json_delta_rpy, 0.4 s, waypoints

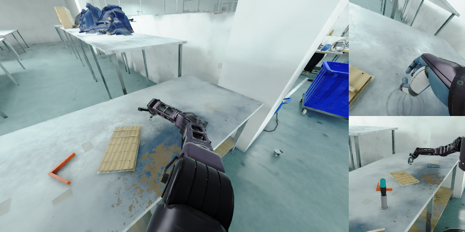R 447 -631 67, 21 8 -97, 37 -93 0, 5, tips 15 27 91, 15 52 91, 6 37 62, -8 34 55, -18 33 50. Base. Head -70 39. Camera 78 -85 606, 26 -73 -63, -94 -33 0

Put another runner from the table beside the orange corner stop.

{"arm": {"position": {"x": -0.2, "y": -0.1, "z": 0.2}, "grip": 0.07, "thumb": {"thumb_x": -0.1, "thumb_y": -0.1, "thumb_z": -0.2}, "index": {"index_x": -0.2, "index_y": -0.6, "index_z": -0.1}, "middle": {"middle_x": 0.0, "middle_y": 0.1, "middle_z": 0.2}, "ring": {"ring_x": 0.0, "ring_y": -0.1, "ring_z": 0.0}, "little": {"little_x": 0.1, "little_y": 0.0, "little_z": 0.1}}, "base": {"forward": -58.4, "left": -100.9, "turn_left": -0.1}, "head": {"pan": 0.1, "tilt": 0.0}}
